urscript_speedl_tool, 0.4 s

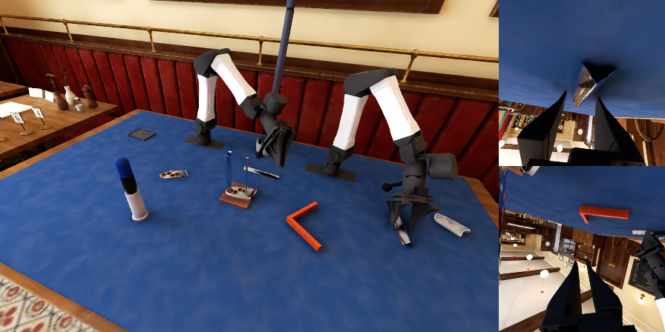R 118 424 610, 32 32 -89, 83 35 43, 15. L 508 545 480, -14 74 -65, 98 1 -20, 51. Camera 560, 2 58 81, 100 -4 0

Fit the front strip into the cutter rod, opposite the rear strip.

speedl(in_tool([-0.001, 0.000, 0.001, 0.00, 0.00, 0.00]), a=5) # right
rq_move(202) # right
speedl(in_tool([0.003, 0.001, 0.002, -0.01, 0.02, 0.00]), a=5) # left
rq_move(80) # left
